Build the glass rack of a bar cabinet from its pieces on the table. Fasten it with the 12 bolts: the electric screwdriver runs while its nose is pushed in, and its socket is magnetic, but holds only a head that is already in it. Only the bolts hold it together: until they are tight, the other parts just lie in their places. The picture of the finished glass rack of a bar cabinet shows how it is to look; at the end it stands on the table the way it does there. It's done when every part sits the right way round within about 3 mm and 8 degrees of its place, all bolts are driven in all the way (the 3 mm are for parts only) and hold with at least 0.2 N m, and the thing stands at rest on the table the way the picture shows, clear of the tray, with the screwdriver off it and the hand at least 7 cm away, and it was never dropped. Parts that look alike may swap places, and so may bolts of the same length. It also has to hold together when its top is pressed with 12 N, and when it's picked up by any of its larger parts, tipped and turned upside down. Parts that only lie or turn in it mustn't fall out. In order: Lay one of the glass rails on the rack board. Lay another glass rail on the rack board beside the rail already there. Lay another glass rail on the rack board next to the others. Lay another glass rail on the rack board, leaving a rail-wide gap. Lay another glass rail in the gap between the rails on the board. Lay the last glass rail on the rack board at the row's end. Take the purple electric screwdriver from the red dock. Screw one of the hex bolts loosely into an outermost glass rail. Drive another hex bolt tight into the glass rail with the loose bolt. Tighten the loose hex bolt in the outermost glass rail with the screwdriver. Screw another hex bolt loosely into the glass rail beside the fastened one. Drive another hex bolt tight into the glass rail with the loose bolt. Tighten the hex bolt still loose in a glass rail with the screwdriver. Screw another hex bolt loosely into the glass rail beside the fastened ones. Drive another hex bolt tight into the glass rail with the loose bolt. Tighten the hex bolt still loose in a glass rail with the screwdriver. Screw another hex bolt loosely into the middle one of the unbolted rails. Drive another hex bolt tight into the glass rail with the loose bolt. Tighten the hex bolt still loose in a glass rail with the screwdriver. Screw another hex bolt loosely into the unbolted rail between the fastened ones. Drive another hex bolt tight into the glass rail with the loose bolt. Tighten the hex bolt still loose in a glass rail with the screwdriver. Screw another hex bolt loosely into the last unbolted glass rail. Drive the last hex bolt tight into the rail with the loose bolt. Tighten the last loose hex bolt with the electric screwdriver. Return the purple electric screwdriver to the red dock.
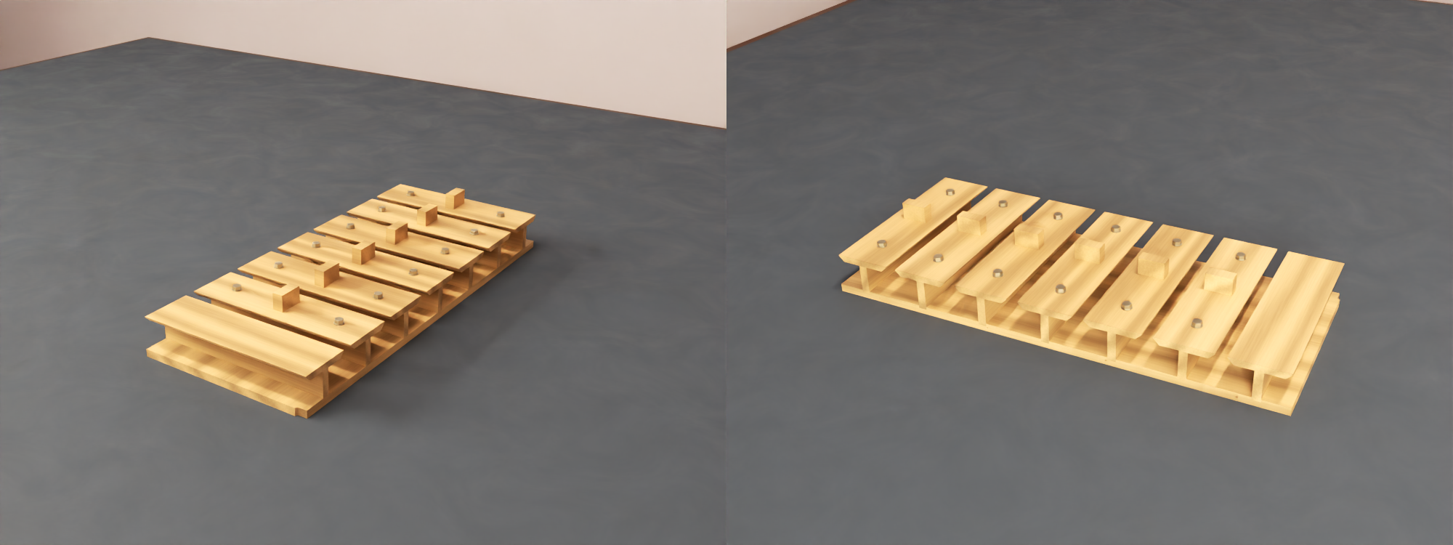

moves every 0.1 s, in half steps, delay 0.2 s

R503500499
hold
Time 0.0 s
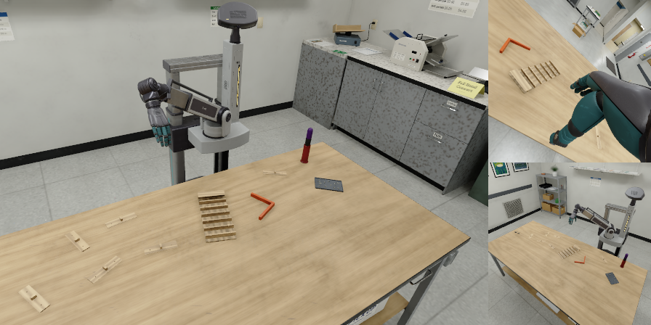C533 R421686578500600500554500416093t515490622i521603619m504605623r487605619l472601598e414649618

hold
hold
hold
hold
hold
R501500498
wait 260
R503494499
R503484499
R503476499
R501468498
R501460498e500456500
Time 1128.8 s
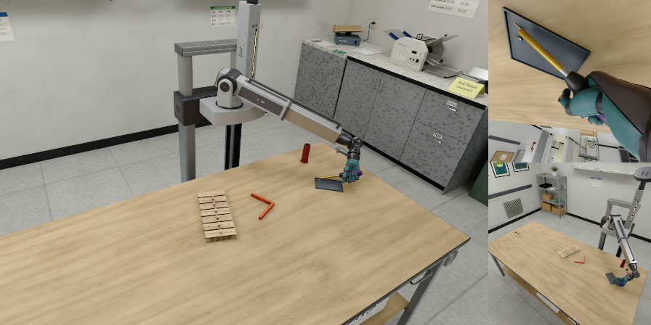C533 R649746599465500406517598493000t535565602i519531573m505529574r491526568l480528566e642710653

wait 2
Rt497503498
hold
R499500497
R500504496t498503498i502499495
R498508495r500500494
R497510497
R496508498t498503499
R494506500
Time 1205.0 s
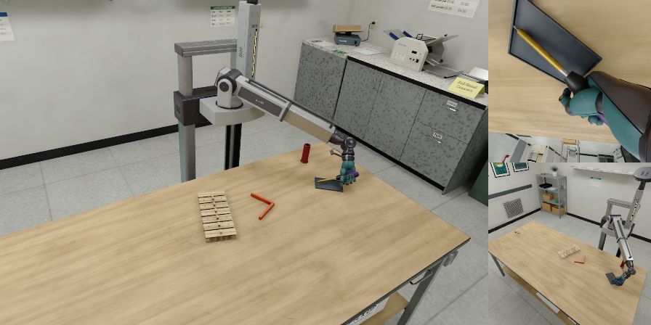C533 R647750596482511402520598508000t536565601i519531573m505529574r492526568l480528566e632708650

hold
hold
hold
Rt499503499
hold
Ri502499494r499500495
hold
Rt498503498
hold
hold
Ri501499495
Rr500500496
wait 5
Ri500499495
Rt498502499r501500496
hold
hold
hold
hold
Ri501499495
hold
Rr500500496
hold
R501496498
R503490499r499500495
R503478499
R503462497t499501500
R491448490499502497500t499500500
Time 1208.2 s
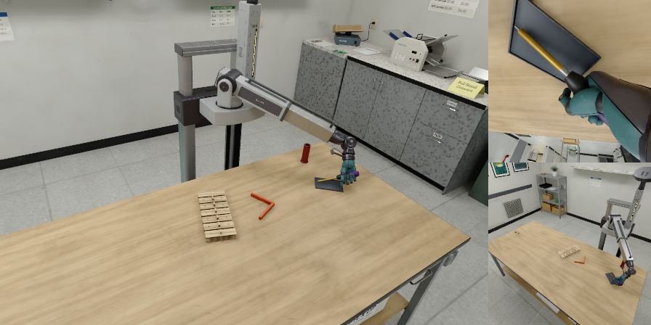C533 R648748596482511402520598508000t536565601i519532573m505529574r491526568l480528566e632707650

R470436479497506492500
R447442467494510489500
R430464456493512486500
R419480449491514485500
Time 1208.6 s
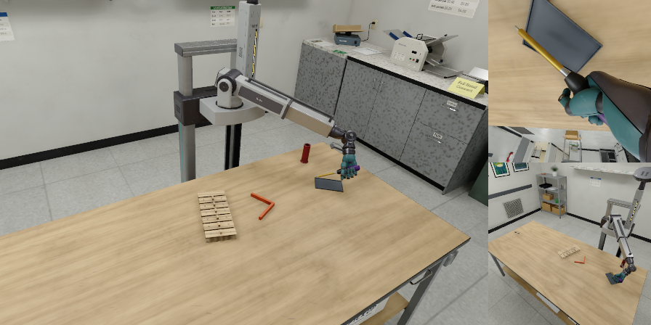C533 R641735592479509403525597504000t536564602i519531573m505529574r491526568l480528566e626697647

R416484448490516483500
R417486448490516483500r500500496
R418488447492514484500
R418490447491514485500
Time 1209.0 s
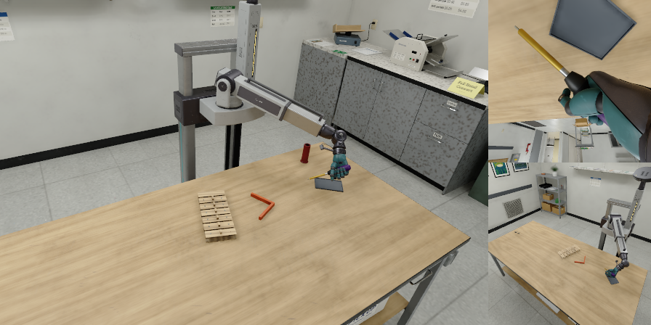C533 R623732581469505405537593493000t536564602i519531573m505529574r491526568l480528566e610695640

R416488448491516485500
R415486450492516484500
R416486448490514483500i502499495
R417486448489514485500
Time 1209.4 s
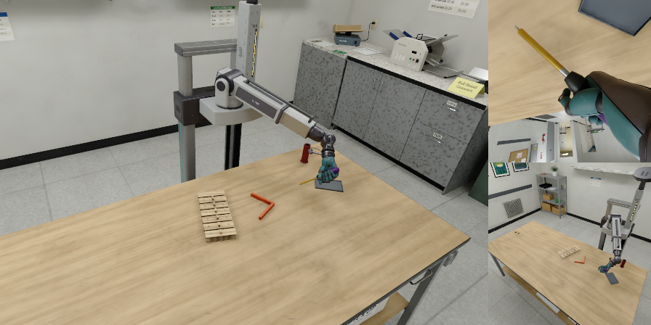C533 R604729570458503409547587482000t536564602i519531573m505529574r491526568l480528566e595695632

R417486448491516485500
R416486448492516484500r501500496
R416486446492514484500i501499495
R418488447491514485500
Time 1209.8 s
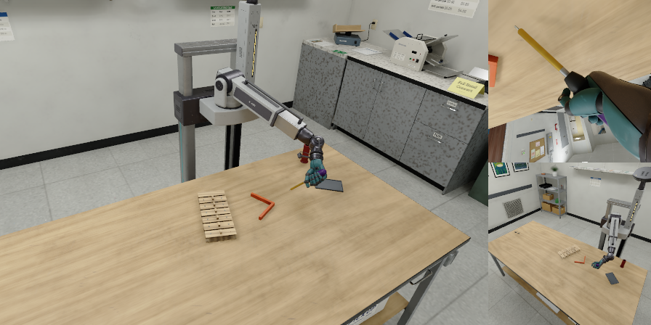C533 R585726558448502414554578469000t536564602i520531573m505529574r492526568l480528566e580694623

R418488447489514485500l503501486
R418488447489514485500i500499495
R416488446491514485500r499500496
R417486448491514485500l502501486
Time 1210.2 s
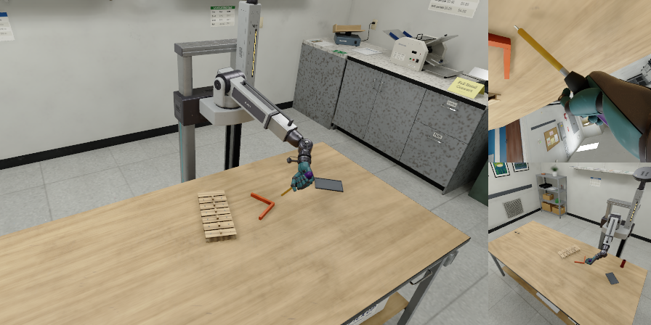C533 R567723547440502420559568457000t536564602i519531573m505529574r492526568l481528566e567693615

R417486448489514485500
R417488448489514485500
R417488448489514485500i501499496l502501486
R418486447489512485500
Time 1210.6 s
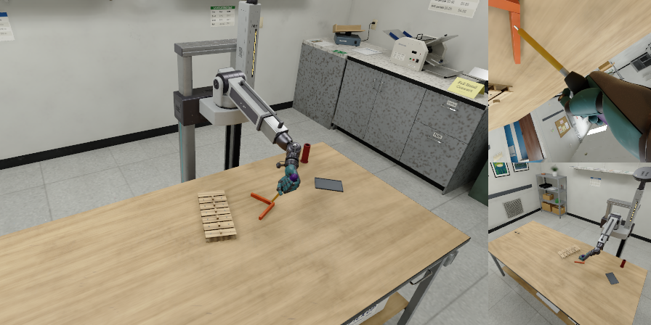C533 R548720535432503427561557445000t536564602i519531573m505529574r492526568l480528566e554693605

R418486447490512487500
R417486448490512487500
R417486448488512486500
R418486447488510486500
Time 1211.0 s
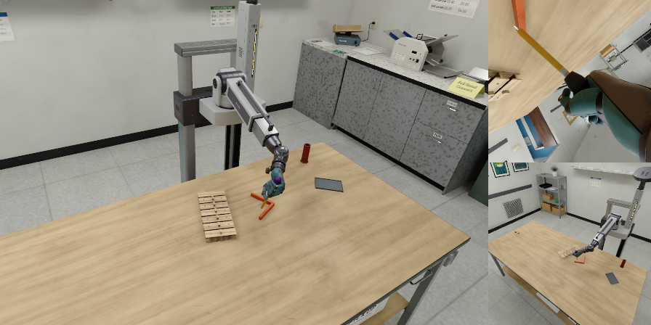C533 R530718524425505434561546435000t536564602i519531573m505529574r492526568l480528566e541692595

R419486445488510486500
R418484447488510486500l501501486
R417482448490510487500
R417484448490508487500
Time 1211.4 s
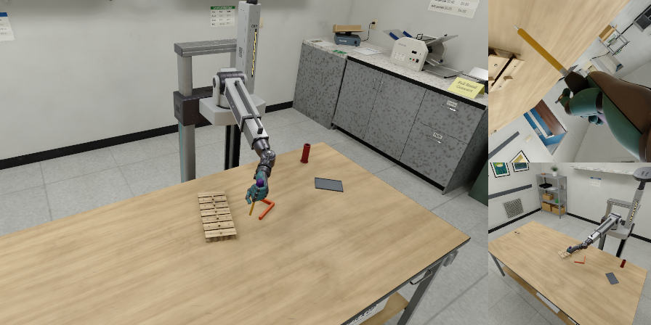C533 R511715513421507440559533426000t536564602i519531573m505529574r491526568l480528566e527692585

R417488448490508487500l502501486
R430498456491506490500r500500495
R453514467492504492500
R475522481
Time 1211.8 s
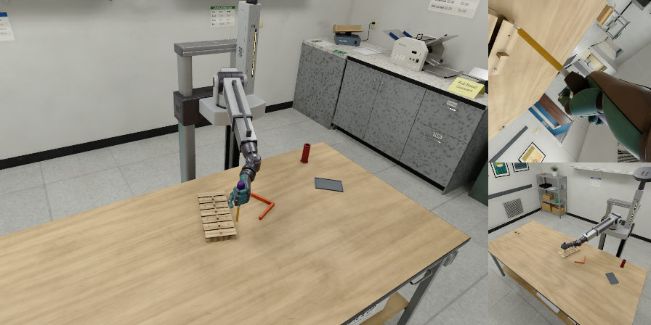C533 R493713502418510444557523421000t536564602i519531573m505529574r491526568l480528566e514692575

R490522492
R498516499i500500496
R502506501501500498500
Rl502501486
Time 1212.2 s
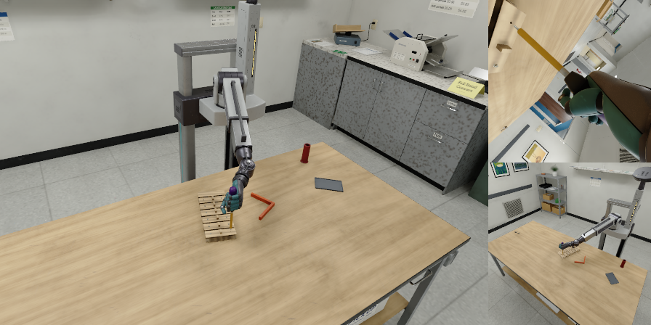C533 R490717500417510445556520420000t536564602i519531573m505529574r492526568l480528566e512696573

hold
Rt498502500
hold
Rt497502500i501499496
Rt497502499
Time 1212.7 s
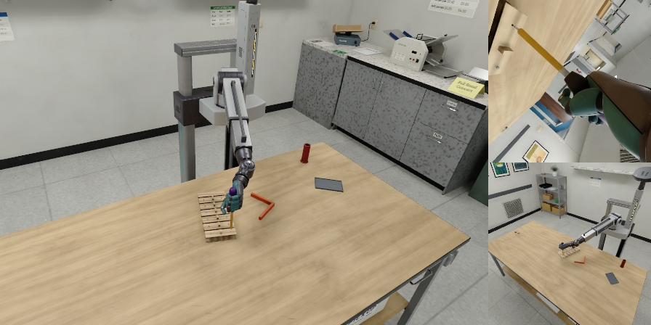C533 R490717500417511445556520420000t536564602i519532573m505529574r492526568l480528566e512696573

hold
Rt497503498
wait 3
Ri502499496
hold
Rt498503498
Rt499502499
Rt499501500
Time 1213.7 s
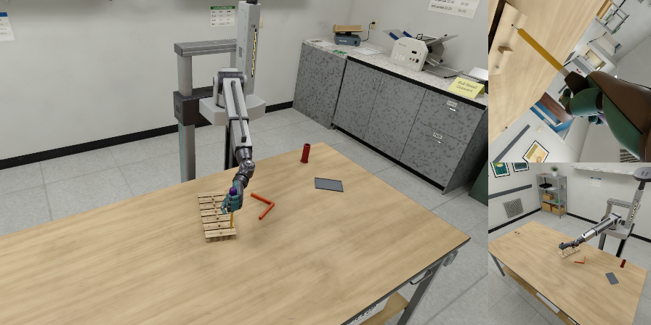C533 R490717500417511445556520420000t535565602i519532574m505529574r492526568l480528566e512696573

Rt499501500
hold
hold
Rr501500496
Ri501499496
hold
hold
hold
Rr499499495
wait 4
Ri500499496
hold
Rr500500496
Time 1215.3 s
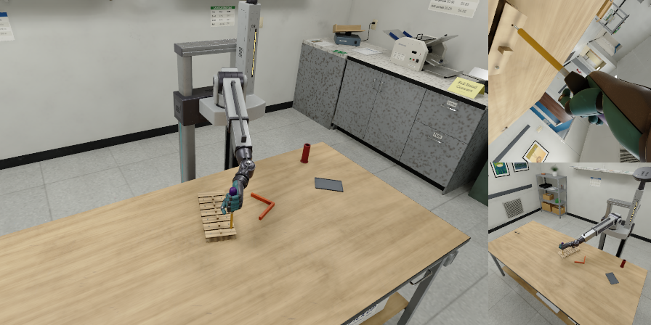C533 R490717500417511445556520420000t536564602i519531574m505529574r492526568l480528566e512696573

hold
hold
Rt498502499
hold
hold
hold
Rt497503499i501499496
hold
Rt497503498
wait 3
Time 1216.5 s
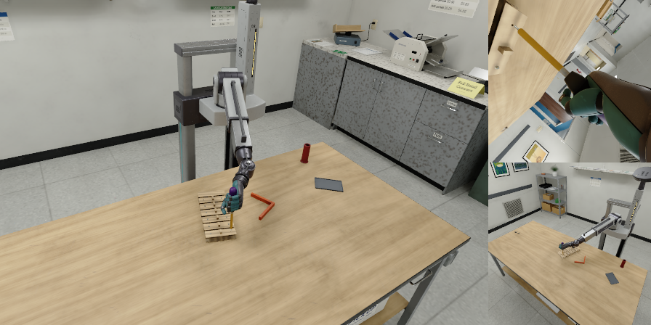C533 R490717500417511445556520420000t535565602i519532574m505529574r492526568l480528566e512696573

Ri502499496
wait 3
R499502497
R499506497t497503499
R499506497
Rr500501496
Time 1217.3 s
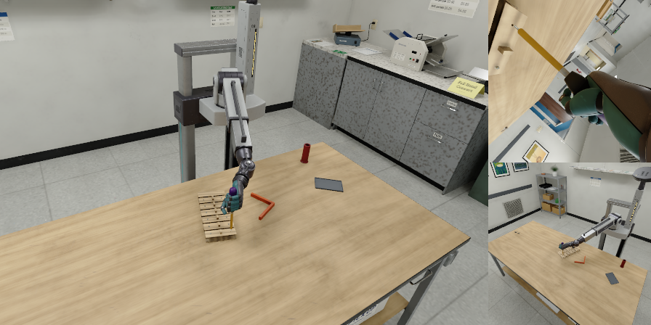C533 R490718499417511445556520420000t535565602i519532574m505529574r492526568l480528566e512697572

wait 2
Rt499501499
Rt500501500i501499495
hold
Rt499501500r500500495
hold
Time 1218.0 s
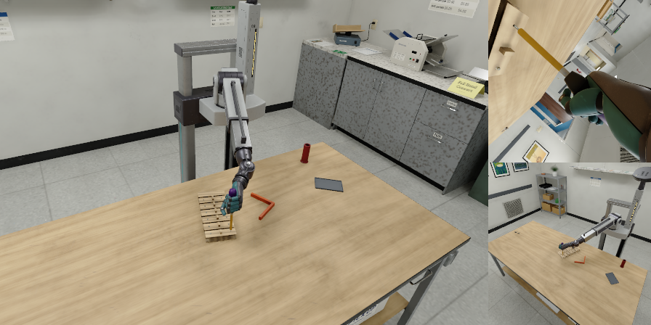C533 R490718499417511445556520420000t536564603i519531574m505529574r492526568l480528566e511697572

hold
hold
hold
hold
Rr500499496
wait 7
Rr499500495
hold
hold
hold
hold
hold
hold
Rr500500496
Ri501498495
hold
hold
hold
hold
Ri501499495
hold
hold
Rr501500496
hold
Ri500500495
Rl503501486
hold
Rr500500496
Ri501499496l502501486
Rt498502498r499500496
hold
Rt497503498
R499504497
hold
R500502500l502501487
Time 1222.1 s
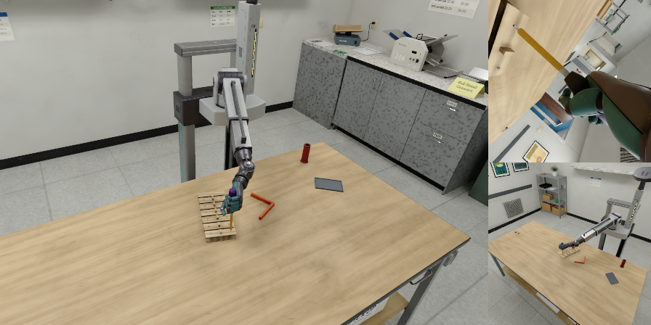C533 R490719499417511445556520420000t535565602i519531573m505529574r492526568l480528566e511697572

hold
Rt497503499
hold
Rl501501487
Ri502499496r500500495
hold
hold
Rl502501486
hold
Rt499502499
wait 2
Rt499501500
hold
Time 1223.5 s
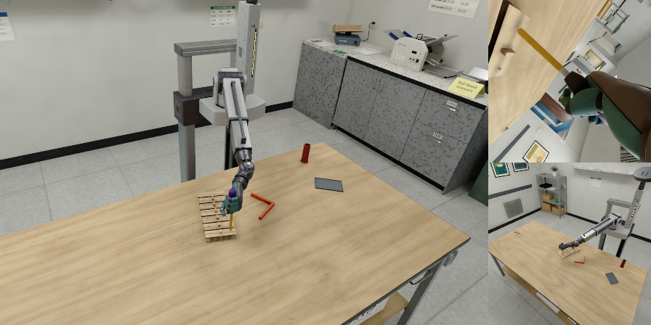C533 R489719499417511445556520420000t535564602i519532573m505529574r492526568l480528566e511698572

Rl502501486
hold
hold
hold
hold
Ri501499496
hold
hold
hold
Ri500500495
hold
hold
hold
Ri501499496
Rt498502499
hold
Rt497502499
hold
hold
Rt497503498
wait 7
Rt497503499
hold
hold
Ri502498496
R500502500
hold
R500502500t498502499
R500502500t500501500
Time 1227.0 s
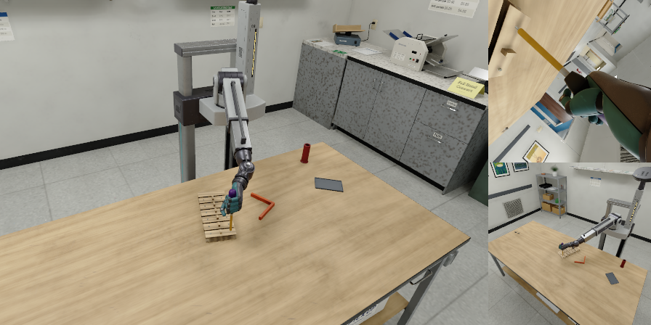C533 R489719499417511445556520420000t534565602i519531574m505529574r492526568l480528566e511698572

R501504498
hold
R500502500
Rt498501499
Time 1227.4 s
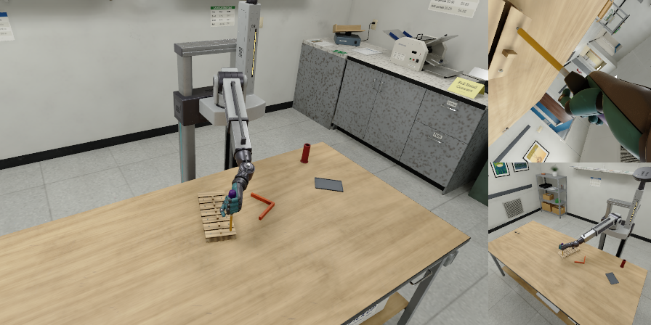C533 R489720499417511445556520420000t536564603i519531574m505529574r492526568l480528566e511699572

Ri501499495
R501500498
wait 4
Ri500500495
hold
hold
hold
Rt498502499
Rr500500496
Rt498503499
hold
Ri501499496
hold
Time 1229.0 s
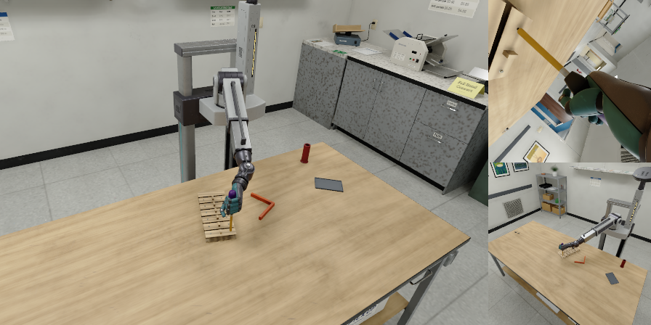C533 R489720499417511445556520420000t535565602i519532574m505529574r492526568l480528566e511699572

Rt497503499
hold
hold
Rt497503498
hold
Rl502501485
Ri502499496
hold
hold
hold
Rt498503498
hold
hold
hold
Rt497503499
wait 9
Rt497504498
hold
hold
hold
hold
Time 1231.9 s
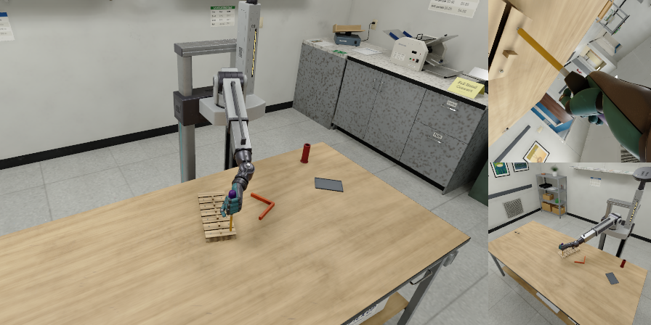C533 R489720499417511445556520420000t535565602i519532574m505529574r492526568l480528566e511699572

R500502500
R500504500i501498495
R501506498
R501508498t499502499
R501508498t499500500
R501508498
Rt499501500i501499495
hold
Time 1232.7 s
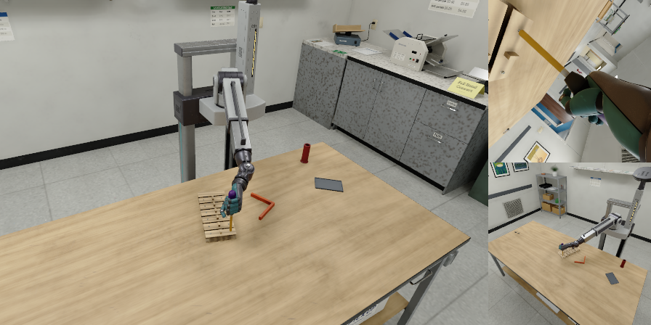C533 R489721499418512445557520420000t535564602i519531574m505529574r492526568l480528566e511699572

R501506498
hold
hold
R503506499
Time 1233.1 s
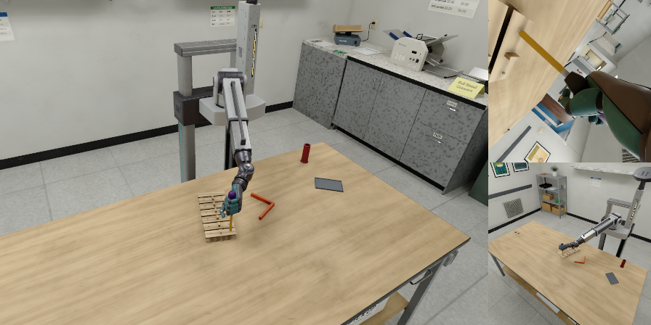C533 R489722499418512445557520420000t536564603i519531574m505529574r492526568l480528566e511699572

hold
Rl502501486
R501506498
hold
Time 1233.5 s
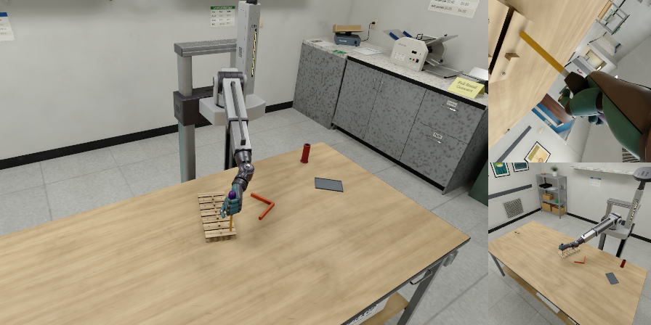C533 R489722499418512445557520420000t536564603i519531574m505529574r492526568l480528566e511699572

hold
hold
Ri501500495
R503506499
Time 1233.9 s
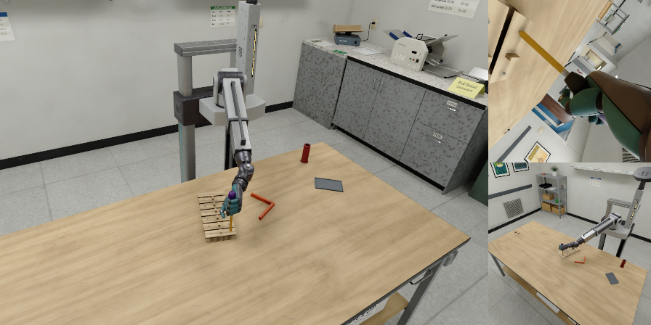C533 R489722499418512445557520420000t536564603i519531574m505529574r492526568l480528566e511700572

Rr500500495
R501506498
hold
Rl503501486
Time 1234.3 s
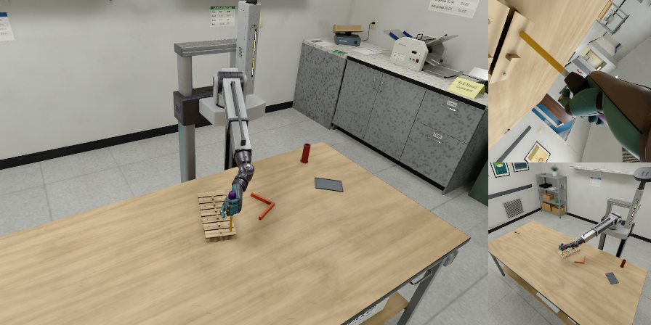C533 R489722499418512445557520420000t536564603i519532574m505529574r491526568l480528566e511700572

hold
R503506499
hold
hold
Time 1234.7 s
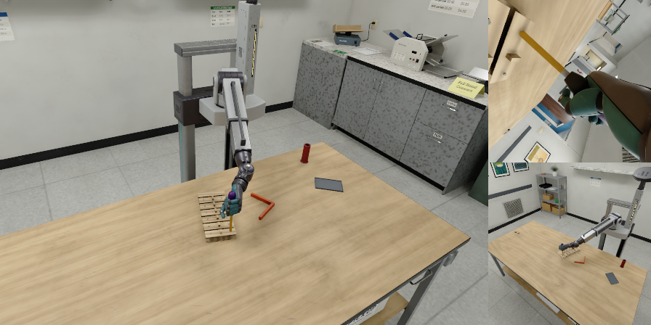C533 R489722499418512445557520420000t536564603i519532573m505529574r491526568l480528566e511700572

R501506498i502499495
hold
Rl502501486
R503506499
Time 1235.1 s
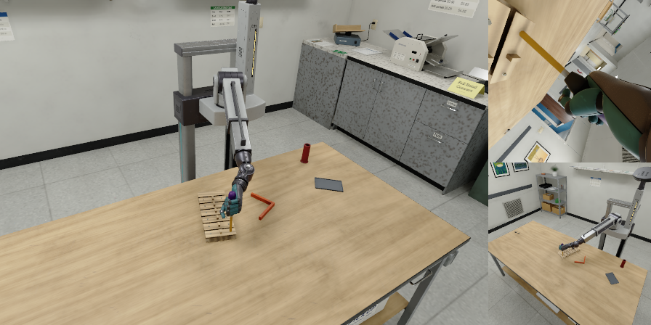C533 R489722499418512445557520420000t536564603i519532574m505529574r491526568l480528566e511700572

hold
R501506498
R501508498i501499495
Rr501500495
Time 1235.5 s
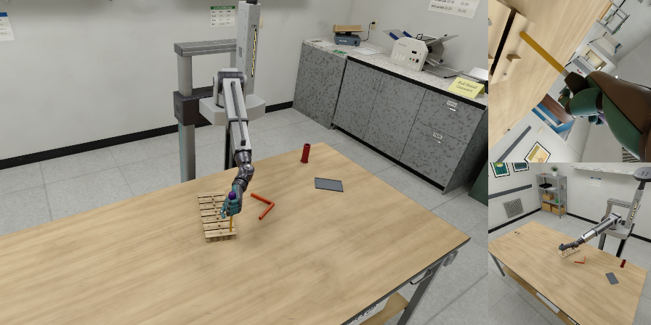C533 R489722499418512445557520420000t536564603i519531574m505529574r491526568l480528566e511700572

hold
hold
hold
hold
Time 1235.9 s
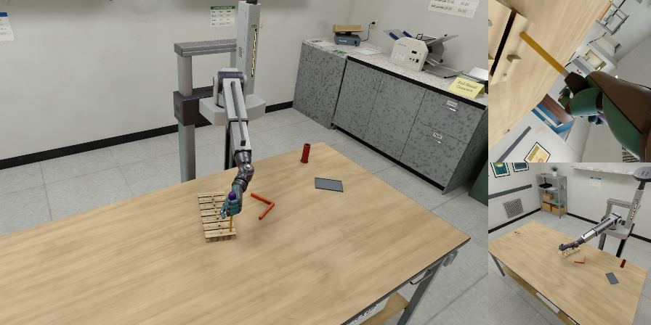C533 R489723499418512444557520420000t536564603i519531574m505529574r492526569l480528566e511700572

Rr500499495
hold
Ri500499495
hold
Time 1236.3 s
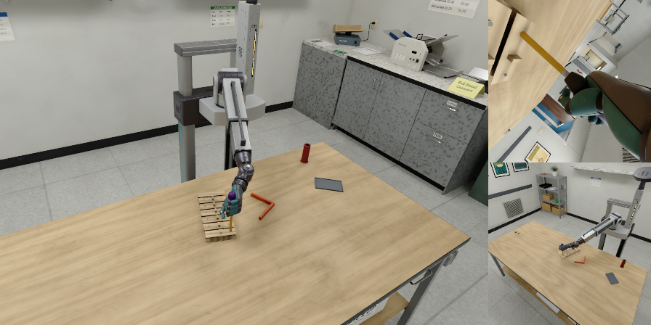C533 R489723499418512445557520420000t536564603i519531574m505529574r492526569l480528566e511700572

hold
Rl503501485
hold
hold
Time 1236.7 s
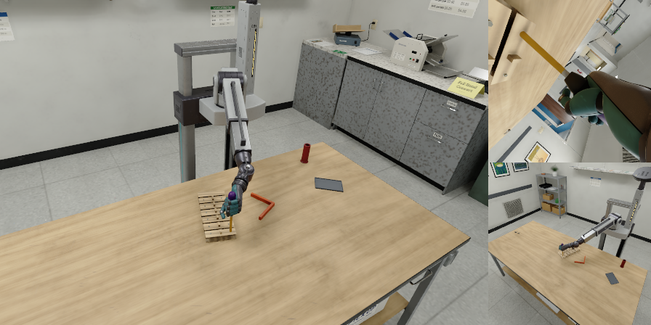C533 R489723499418512445557520420000t536564603i519531574m505529574r492526569l480528566e511700572

hold
Rr500500495
Ri501499495
hold
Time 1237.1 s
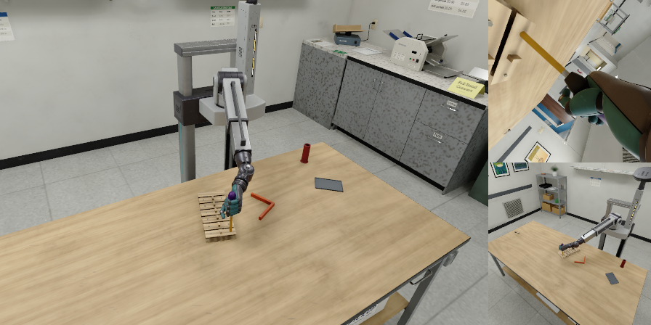C533 R489723499418512445557520420000t536564603i519531574m505529574r492526569l480528566e511700572

hold
hold
hold
hold
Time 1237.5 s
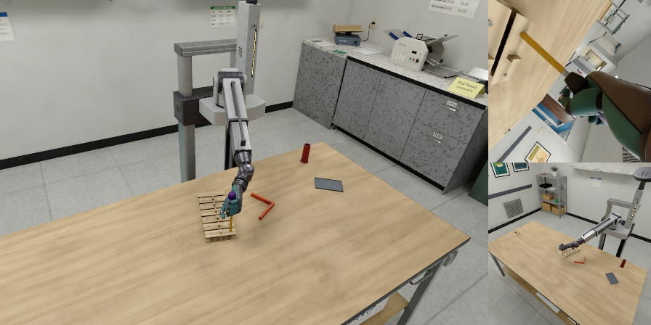C533 R489723499418512445557520420000t536564603i519531574m505529574r491526569l480528566e511700572

Rr501501494l502501485
hold
hold
Ri502499495
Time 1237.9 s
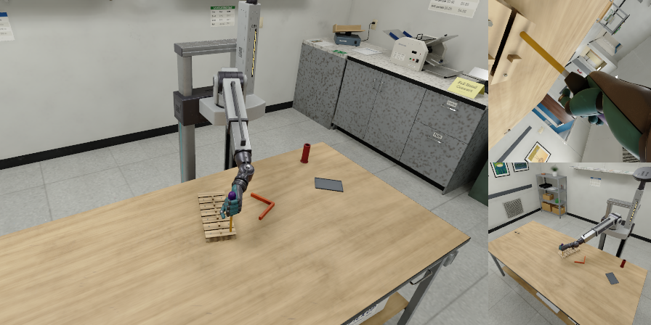C533 R489723499418512445557520420000t536564603i519531574m505529574r492526568l480528566e511700572

hold
hold
hold
hold
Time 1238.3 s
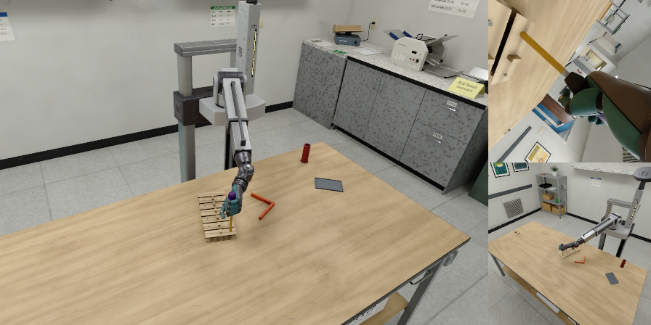C533 R489723499418512445557520420000t536564603i519531574m505529574r492526568l480528566e511700572

Rr500500494
hold
Ri501500495
hold
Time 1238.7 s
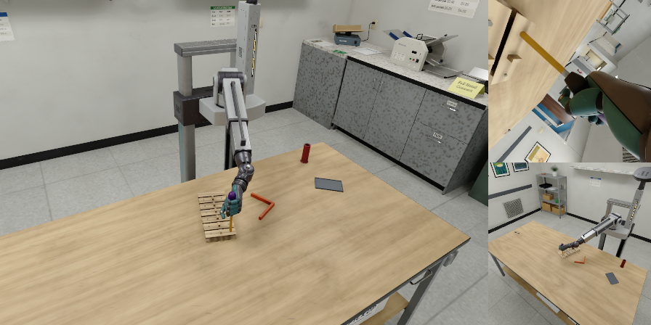C533 R489723499418512445557520420000t536564603i519531574m505529574r492526568l480528566e511700572

Rl503501485
hold
hold
hold
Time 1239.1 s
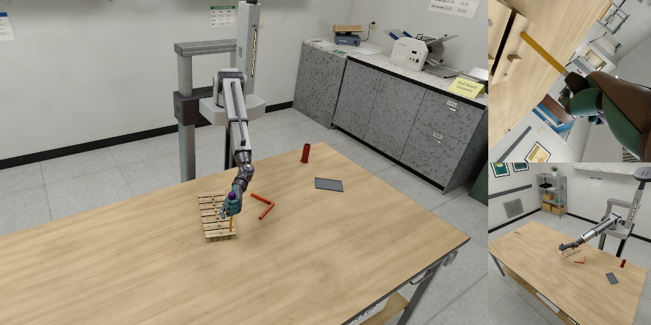C533 R489723499418512445557520420000t536564603i519532574m505529574r492526568l480528566e511700572

hold
hold
Ri500499494r500500494
hold
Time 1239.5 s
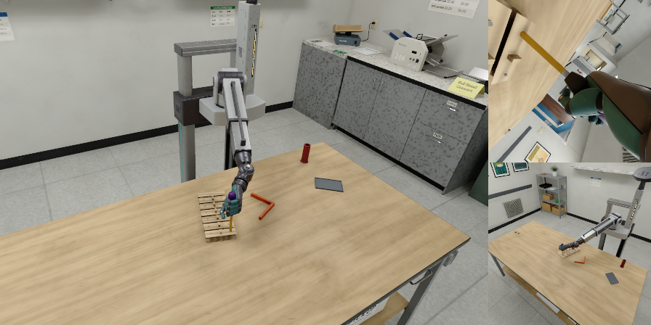C533 R489723499418512445557520420000t536564603i519532574m505529574r492526568l480528566e511700572

hold
hold
hold
Ri501499495
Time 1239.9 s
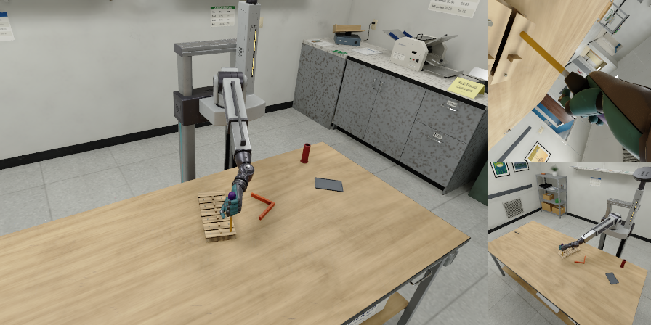C533 R489723499418512445557520420000t536564603i519532573m505529574r492526568l480528566e511700572

hold
hold
hold
hold
